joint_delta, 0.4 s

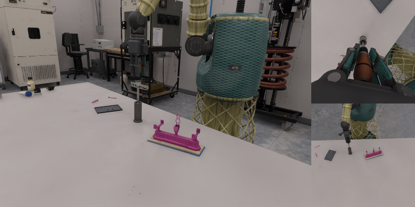R joints 161 0 -37 134 20 -33 60, 444 -470 258, 0 1 -100, -92 40 1, 28. Torso joints 604. Camera 1378 -160 429, -92 -22 -32, -24 97 3

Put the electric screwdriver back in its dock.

R461540520509515567489473
